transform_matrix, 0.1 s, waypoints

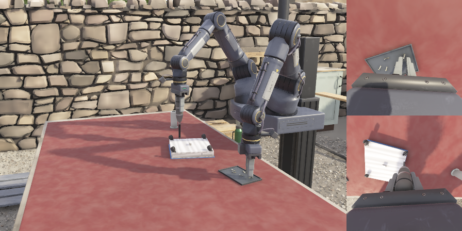R 498 -43 185, 1 0 -100, 10 -99 0, 36. L 379 434 28, 1 -1 -100, 23 97 -1, 9. Base. Camera 980 1454 531, -28 -93 -24, -96 29 -2
right matrix: 0.995 0.104 0.012 0.498 0.104 -0.995 0.001 -0.043 0.012 0.001 -1.000 0.185; gripper: 0.036
left matrix: -0.974 0.227 0.006 0.379 0.227 0.974 -0.008 0.434 -0.008 -0.006 -1.000 0.028; gripper: 0.009
base: 0.000 0.000 0.000

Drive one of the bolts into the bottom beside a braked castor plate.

right matrix: 0.995 0.094 0.017 0.498 0.093 -0.996 0.013 -0.043 0.019 -0.011 -1.000 0.186; gripper: 0.000
left matrix: -0.976 0.219 0.000 0.379 0.219 0.976 -0.012 0.434 -0.002 -0.012 -1.000 0.028; gripper: 0.010
